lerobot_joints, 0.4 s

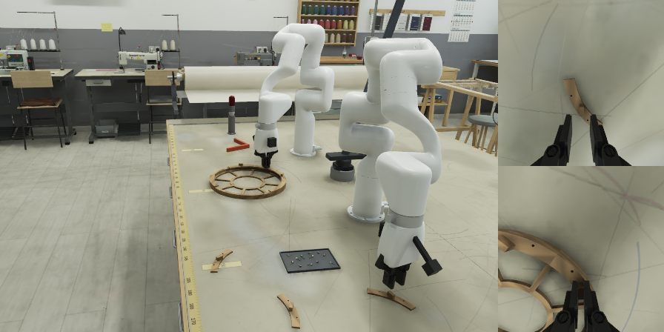R joints 50 -5 -8 157 -1 28 118, 306 -110 50, -1 0 -100, -97 -25 1, 7. L joints -56 11 -15 134 5 36 29, 208 748 66, 0 -1 -100, 97 23 0, 25. Camera 728 1462 645, -20 -91 -35, -98 21 2
{"right_j1.pos": 49.8, "right_j2.pos": -4.9, "right_j3.pos": -8.3, "right_j4.pos": 157.1, "right_j5.pos": -0.9, "right_j6.pos": 28.0, "right_j7.pos": 117.7, "right_grip.pos": 8, "left_j1.pos": -55.6, "left_j2.pos": 10.9, "left_j3.pos": -15.0, "left_j4.pos": 133.8, "left_j5.pos": 4.9, "left_j6.pos": 36.0, "left_j7.pos": 29.1, "left_grip.pos": 28}

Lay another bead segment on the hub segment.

{"right_j1.pos": 48.2, "right_j2.pos": -10.1, "right_j3.pos": -9.0, "right_j4.pos": 156.1, "right_j5.pos": -2.4, "right_j6.pos": 34.2, "right_j7.pos": 116.6, "right_grip.pos": 27, "left_j1.pos": -55.9, "left_j2.pos": 14.8, "left_j3.pos": -14.3, "left_j4.pos": 134.1, "left_j5.pos": 7.0, "left_j6.pos": 31.9, "left_j7.pos": 27.8, "left_grip.pos": 28}
